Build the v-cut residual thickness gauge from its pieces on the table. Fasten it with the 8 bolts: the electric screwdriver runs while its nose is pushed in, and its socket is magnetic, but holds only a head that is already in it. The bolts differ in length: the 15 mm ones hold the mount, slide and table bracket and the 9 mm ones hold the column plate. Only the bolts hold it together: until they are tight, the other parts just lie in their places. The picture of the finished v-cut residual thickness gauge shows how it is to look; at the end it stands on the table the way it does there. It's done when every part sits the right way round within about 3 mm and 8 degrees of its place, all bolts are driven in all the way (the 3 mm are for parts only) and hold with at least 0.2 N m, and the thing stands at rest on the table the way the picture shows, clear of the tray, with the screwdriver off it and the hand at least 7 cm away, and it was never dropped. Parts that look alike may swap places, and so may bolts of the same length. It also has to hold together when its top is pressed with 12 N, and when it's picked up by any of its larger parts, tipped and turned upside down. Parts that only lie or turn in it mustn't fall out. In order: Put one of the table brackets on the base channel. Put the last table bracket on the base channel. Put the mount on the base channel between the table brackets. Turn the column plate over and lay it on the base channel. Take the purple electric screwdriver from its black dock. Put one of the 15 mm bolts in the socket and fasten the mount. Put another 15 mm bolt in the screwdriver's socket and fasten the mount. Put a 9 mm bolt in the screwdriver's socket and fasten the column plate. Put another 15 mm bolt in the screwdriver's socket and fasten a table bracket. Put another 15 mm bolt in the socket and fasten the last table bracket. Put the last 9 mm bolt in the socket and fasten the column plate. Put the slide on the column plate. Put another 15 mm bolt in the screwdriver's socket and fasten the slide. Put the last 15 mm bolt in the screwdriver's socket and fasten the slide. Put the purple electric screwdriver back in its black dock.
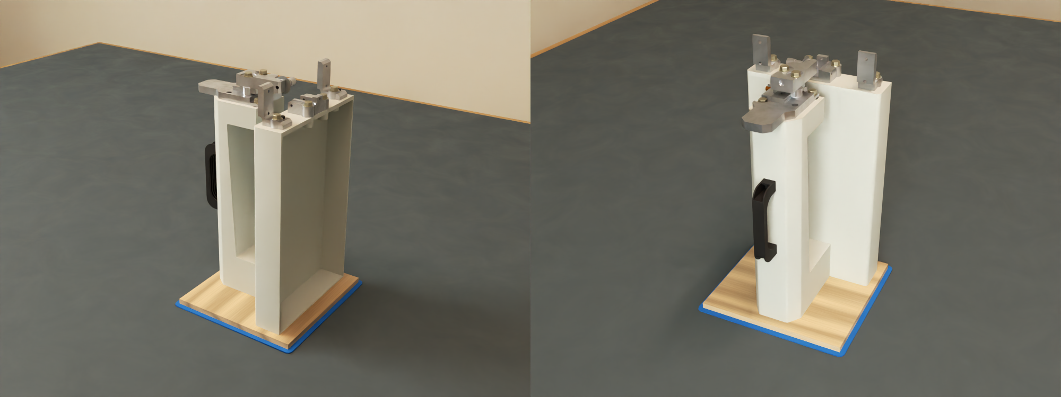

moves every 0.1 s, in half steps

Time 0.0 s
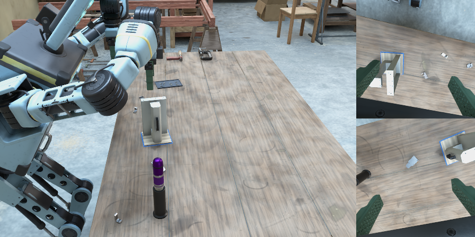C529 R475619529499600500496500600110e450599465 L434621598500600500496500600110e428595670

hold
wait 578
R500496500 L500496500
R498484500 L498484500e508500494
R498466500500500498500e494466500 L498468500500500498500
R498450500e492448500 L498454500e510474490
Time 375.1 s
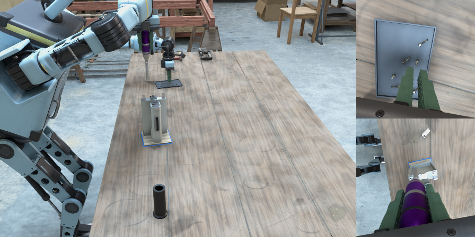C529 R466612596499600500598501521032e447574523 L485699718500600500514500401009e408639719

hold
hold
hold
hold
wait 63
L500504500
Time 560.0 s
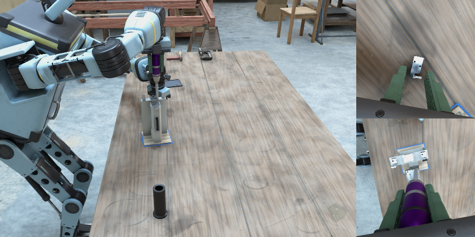C529 R477628577500600501598500522032e449589506 L478698624508599507571499429030e429657681

hold
hold
R500510500
hold
hold
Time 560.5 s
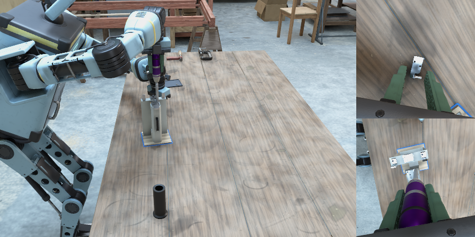C529 R477629577499600501598500522032e449589506 L478698624508599507571499429030e429657681

R502510500
hold
R500510500
hold
hold
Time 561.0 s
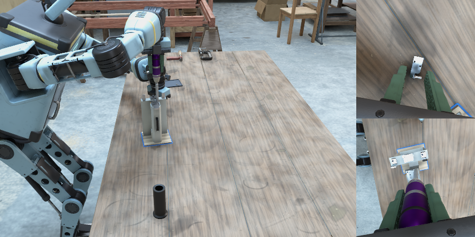C529 R477629577499600501598500522032e449589506 L478698624508599507571499429030e429657681

hold
R502510500
hold
hold
R500510500
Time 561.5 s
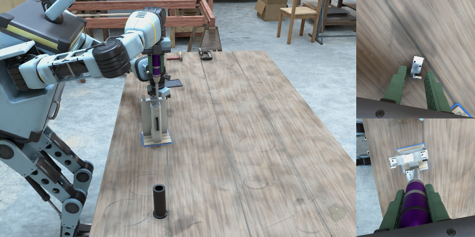C529 R477629577499600501598501522032e449590506 L478698624508599507571499429030e429657681

hold
hold
hold
R500510500
hold
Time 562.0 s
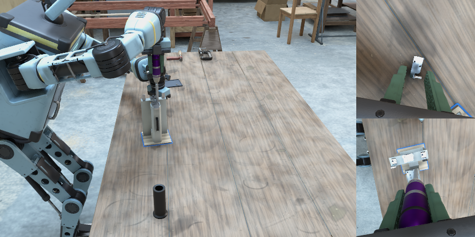C529 R477629577499600501598500522032e449590506 L478698624508599507571499429030e429657681

hold
R500510500
hold
hold
R500510500
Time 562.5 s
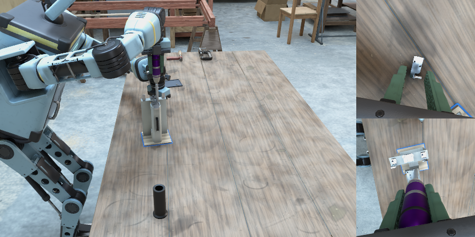C529 R477629577500600501598500522032e449590506 L478698624508599507571499429030e429657681

hold
hold
hold
hold
hold
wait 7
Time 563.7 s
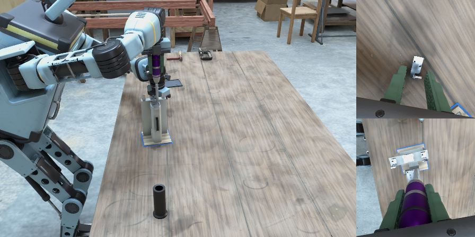C529 R477629577500600501598500522032e449590506 L478698624508599507571499429030e429657681

R500504500
R500494500
R500484500
R500474500
R498462494
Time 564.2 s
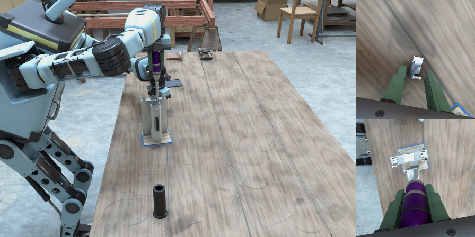C529 R477625577499600501598501522032e449588506 L478698624508599507571499429030e429657682

R495464488e490478492
R491470470 Le502496502
R484474443e474474449
R479472421e463474428
R474480407
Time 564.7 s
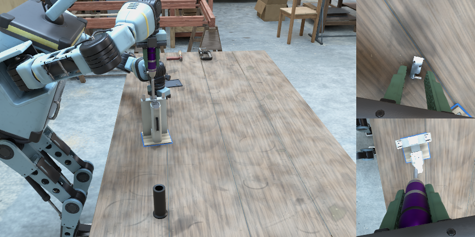C529 R474618565500600502598500522032e443582496 L478698624508599507571499429030e429656682

R474478403
R474478403e451498420
R476480405e443486426
R478482413
R483486429
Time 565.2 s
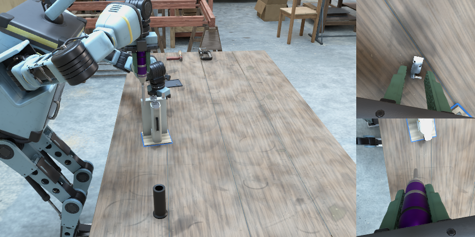C529 R467613538499600502598500522032e430581476 L478698624508599507571499429030e429656682

R488486447e467502467
R493488468
R497494486
hold
hold
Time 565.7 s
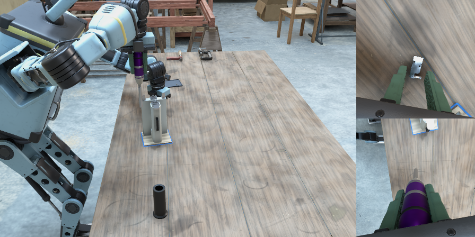C529 R466612532499600502598500522032e425582471 L478698624508599507571499429030e429657682

hold
hold
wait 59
L500510500e498492502
L502526500e500486504
L504534502
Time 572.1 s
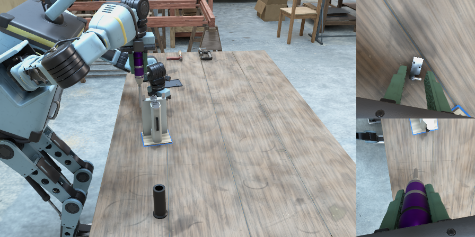C529 R466611532499600502598500522032e425581471 L478701624508599507571499429030e429655682

L502534502
L500522500
hold
hold
L500500500500500500470
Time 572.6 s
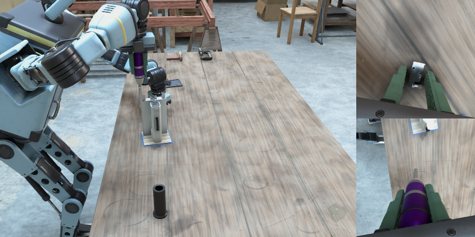C529 R466612532499600502598500522032e425581471 L478706624508599507571499429030e428656682

hold
hold
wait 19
L500498500
L500486500
L500468500
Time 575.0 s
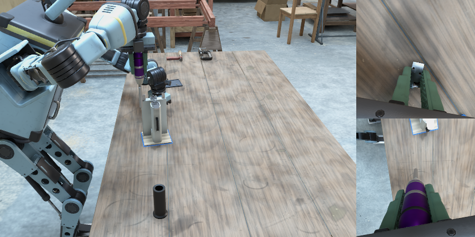C529 R466612532499600502598500522032e425581471 L478705624508599507571499429016e429656682

L498450494500512502500
L499438482500530502500
L499424470498550504500e536448498
L498412460498564506500e544424498
L498408458498576504500e544410500
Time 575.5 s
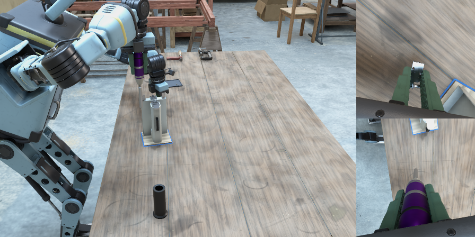C529 R466612532499600502598500522032e425581471 L478687618507600504544500410016e436645682

L494408458496584504500
L494410456496586504500e529432487
L496408452494588502500e529422483
L496412448494590500500
L494418444494590498500
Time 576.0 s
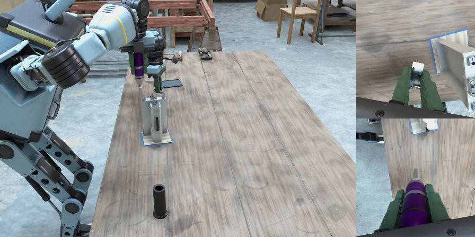C529 R466612532499600502598501522032e425582471 L477662606505600495465497406016e444624678

L493428432494586496500
L495442426494582494500
L493466424496574494500
L493490426496564492500
L493508426494556494500
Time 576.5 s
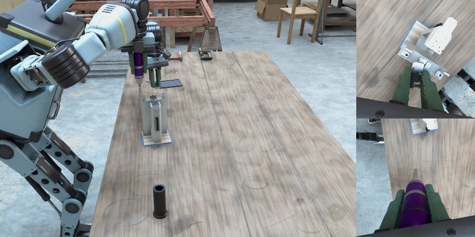C529 R466612532499600502598500522032e425581471 L475650587504599487412498453016e448617664

L497518430494548494500
L498526450496534494500
L499528474498520496500
L498520490498510498500
L500508498
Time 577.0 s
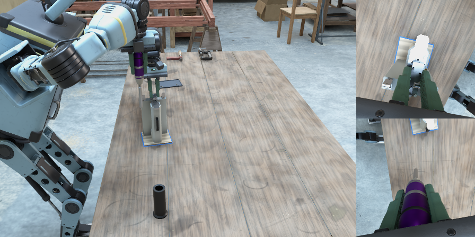C529 R466612532499600502598500522032e425581471 L474656575504599483402500479016e449619656

L500500500500500500500
hold
hold
hold
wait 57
L500506500
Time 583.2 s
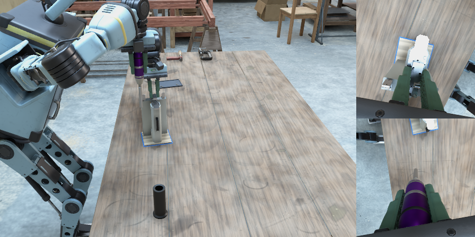C529 R466612532499600502598500522032e425581471 L474656575504599483402500479016e449619656

L500510500
L500514500
L500512500
L498510500
L498506500
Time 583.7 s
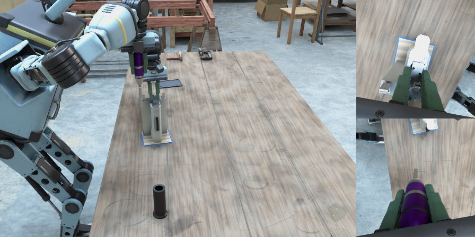C529 R466612532499600502598500522032e425581471 L474659575504599483402500479016e448621656

hold
hold
hold
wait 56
L500502500500500500515
L500502500500500500505
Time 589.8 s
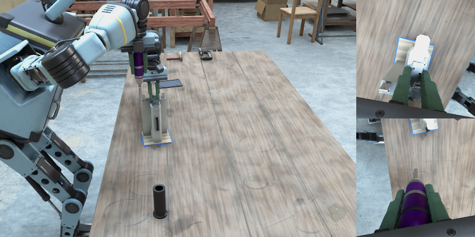C529 R466612532499600502598500522032e425581471 L474659575504599483402500479023e448621656

hold
hold
hold
hold
hold
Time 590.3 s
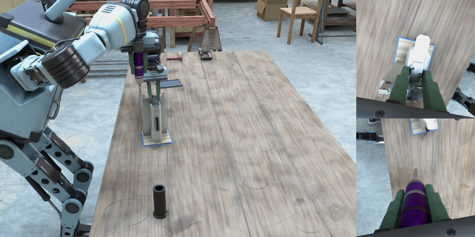C529 R466612532499600502598500522032e425581471 L474659575504599483402500479021e448621656

L500488502
L498472502
L498462504
L498460502
L498472502
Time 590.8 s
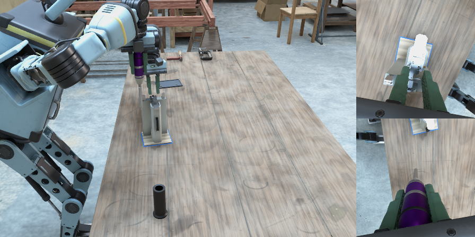C529 R466612532499600502598500522032e425581471 L474651576504599483402500479021e449617656

hold
L500498500
hold
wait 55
L500490502
L500480504500498500500
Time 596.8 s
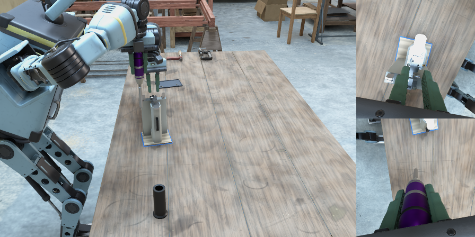C529 R466612532499600502598500522032e425582471 L474650576504599483402500479021e449616656

L501484516500490500500
L505500534500480502500
L509514560498466504500
L517522583496454506500
L518528597496442506500
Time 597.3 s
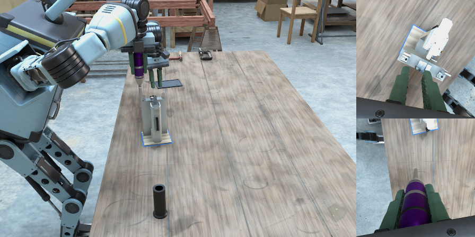C529 R466612532499600502598500522032e425582471 L476650588506598483410498456021e448618667

L518532603496434508503
L516534601494428508500
L516534599492426508494
L516534599492422508500
L518534601490420510493
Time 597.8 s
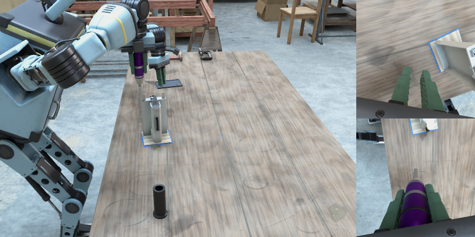C529 R466612532499600502598500522032e425582471 L481659615511598482457488411017e439626690

L518534601490416510500
L518534603488414511500
L518532599486414511500
L520532599486414511496
L520532597486412511500
